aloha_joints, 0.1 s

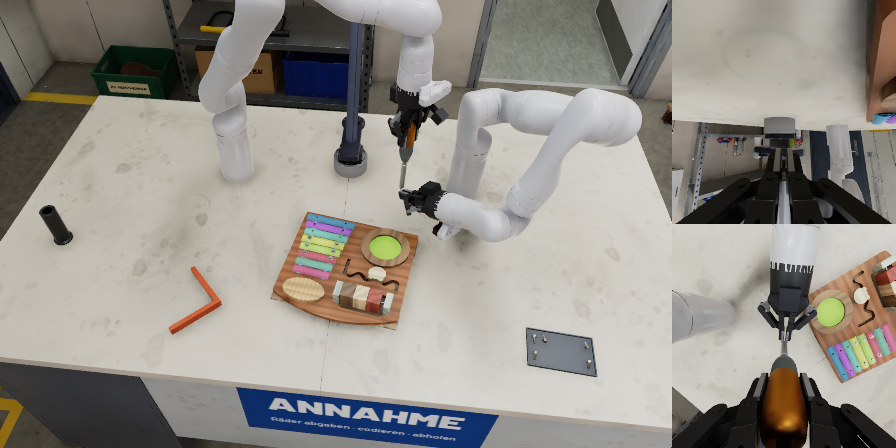R joints 48 35 -53 78 28 79 -50, 169 150 274, 1 2 -100, 76 -64 0, 34. L joints -22 57 -22 128 -27 53 -16, 187 167 87, -64 -64 -43, 71 -71 0, 4. Camera 1191 87 1103, -65 -7 -75, -11 99 0
[-0.391, 0.999, -0.378, 2.235, -0.467, 0.916, -0.282, 0.04, 0.830, 0.611, -0.922, 1.364, 0.494, 1.385, -0.874, 0.40]

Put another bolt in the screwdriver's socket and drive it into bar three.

[-0.391, 0.998, -0.379, 2.235, -0.467, 0.924, -0.283, 0.00, 0.828, 0.614, -0.920, 1.380, 0.494, 1.368, -0.877, 0.00]
